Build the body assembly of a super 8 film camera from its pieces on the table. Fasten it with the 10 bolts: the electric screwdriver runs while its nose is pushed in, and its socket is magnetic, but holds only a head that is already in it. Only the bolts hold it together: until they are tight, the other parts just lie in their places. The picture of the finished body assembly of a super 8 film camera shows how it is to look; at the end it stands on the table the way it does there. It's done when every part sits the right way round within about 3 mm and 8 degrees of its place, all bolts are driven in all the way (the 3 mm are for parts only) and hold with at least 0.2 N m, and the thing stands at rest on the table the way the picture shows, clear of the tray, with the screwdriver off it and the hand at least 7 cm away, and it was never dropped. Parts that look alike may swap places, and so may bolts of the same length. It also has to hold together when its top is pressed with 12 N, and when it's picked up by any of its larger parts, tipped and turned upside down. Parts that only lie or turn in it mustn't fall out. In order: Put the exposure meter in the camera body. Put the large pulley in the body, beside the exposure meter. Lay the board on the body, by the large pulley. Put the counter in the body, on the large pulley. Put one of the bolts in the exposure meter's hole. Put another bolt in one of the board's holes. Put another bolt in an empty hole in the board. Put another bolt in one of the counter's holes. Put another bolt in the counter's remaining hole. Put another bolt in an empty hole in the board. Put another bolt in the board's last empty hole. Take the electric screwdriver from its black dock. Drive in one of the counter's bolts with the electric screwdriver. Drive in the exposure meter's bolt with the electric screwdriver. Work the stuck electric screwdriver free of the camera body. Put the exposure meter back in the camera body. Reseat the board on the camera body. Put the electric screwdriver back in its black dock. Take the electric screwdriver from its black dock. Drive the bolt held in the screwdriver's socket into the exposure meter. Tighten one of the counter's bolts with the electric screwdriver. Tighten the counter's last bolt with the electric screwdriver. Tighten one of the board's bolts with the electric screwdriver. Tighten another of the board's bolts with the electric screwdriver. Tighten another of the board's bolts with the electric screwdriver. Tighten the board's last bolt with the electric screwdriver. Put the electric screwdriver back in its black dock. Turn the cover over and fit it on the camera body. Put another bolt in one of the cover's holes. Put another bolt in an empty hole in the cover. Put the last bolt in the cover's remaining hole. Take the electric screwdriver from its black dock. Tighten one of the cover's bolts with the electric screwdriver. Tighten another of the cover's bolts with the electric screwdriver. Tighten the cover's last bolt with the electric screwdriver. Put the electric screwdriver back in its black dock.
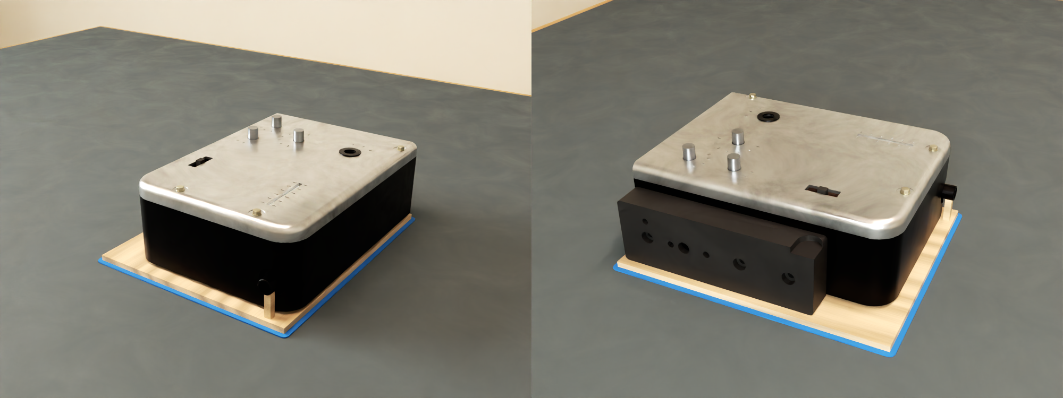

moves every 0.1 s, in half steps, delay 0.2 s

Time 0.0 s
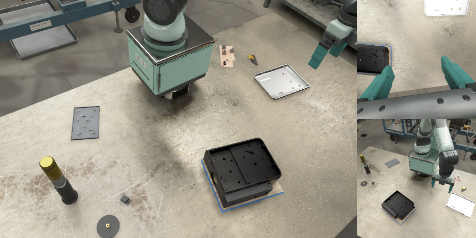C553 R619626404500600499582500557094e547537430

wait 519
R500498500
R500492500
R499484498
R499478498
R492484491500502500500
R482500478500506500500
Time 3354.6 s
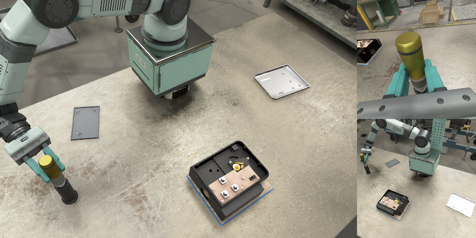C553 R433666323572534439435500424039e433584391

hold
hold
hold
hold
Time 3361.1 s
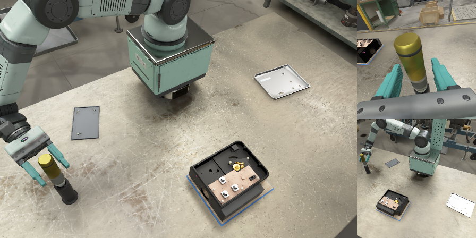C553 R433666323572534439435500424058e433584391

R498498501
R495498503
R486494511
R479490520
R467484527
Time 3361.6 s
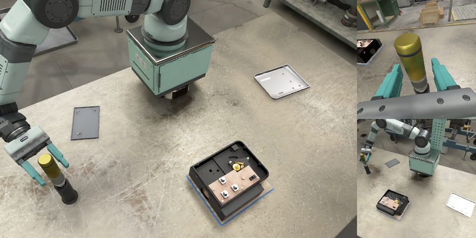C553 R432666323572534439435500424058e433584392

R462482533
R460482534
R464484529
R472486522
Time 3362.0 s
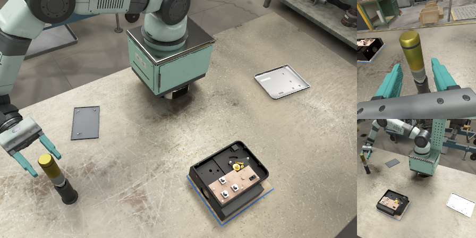C553 R425662330572534439435500424058e430583396

R482490516
R491496508
R497498502
hold
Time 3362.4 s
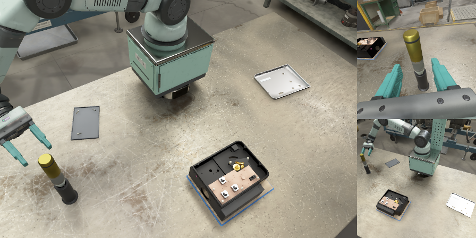C553 R420660334572534439435500424058e429582398

R500500500
hold
hold
Re493498511
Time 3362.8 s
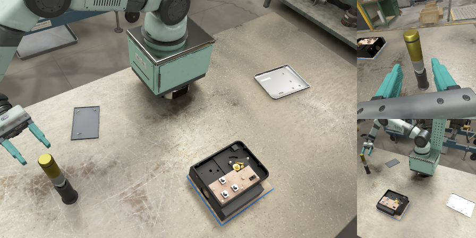C553 R419660334572534439435500424058e428582399

hold
hold
hold
hold
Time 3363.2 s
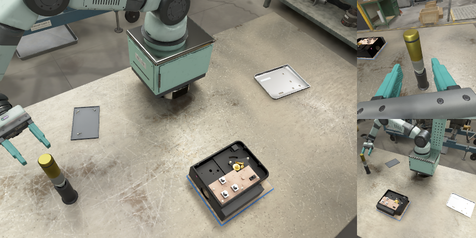C553 R419660334572534439435500424058e427582400

hold
hold
hold
hold
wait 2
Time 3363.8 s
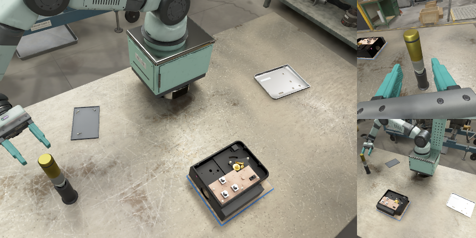C553 R419660334572534439435500424058e427582400

hold
hold
hold
hold
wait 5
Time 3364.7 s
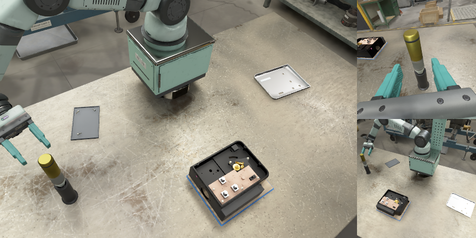C553 R419660334572534439435500424058e427582400

hold
hold
hold
hold
hold
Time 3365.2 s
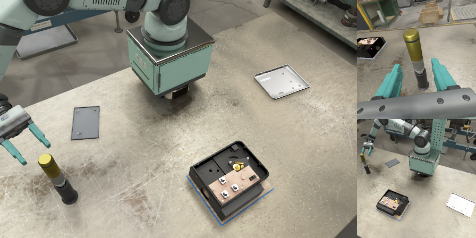C553 R419660334572534439435500424058e427582400

hold
hold
hold
hold
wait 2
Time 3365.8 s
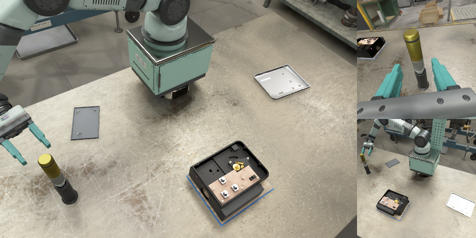C553 R419660334572534439435500424058e427582400

hold
hold
hold
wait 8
R500496500
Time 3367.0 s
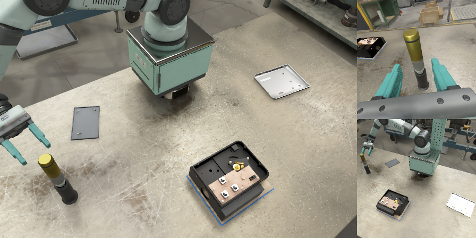C553 R419660334572534439435500424058e427582400

R500488500
R498474501
R498460501
R502456499501498506500
R505462497504496514505
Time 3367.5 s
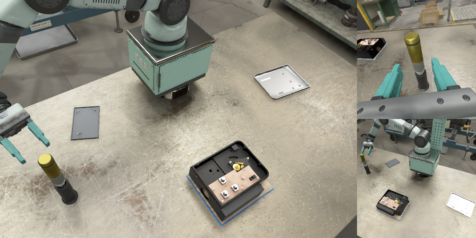C553 R419657334572534439435500424058e428580400

R509470492507490531500
R513478487511484548500
R520480483515478559497
R521482485518474564500
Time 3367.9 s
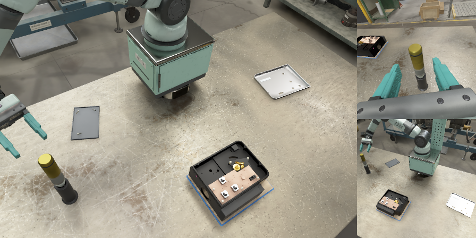C553 R421648333568548444440492420063e437567399

R520482483520468566507
R520482483522464566500
R520482483526462564500
R518484484526462561500
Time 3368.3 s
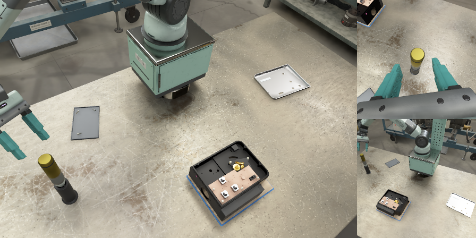C553 R424645330550578462461481410060e451557395

R518486487527464554500
R516490488525468548500
R513496490519476535500
R507502493513486520500
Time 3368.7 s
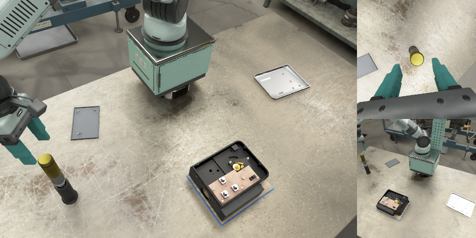C553 R428641327517598488495489401060e470551388

R502508496508494509500
R502514499
R501512502500500500500
R500510500
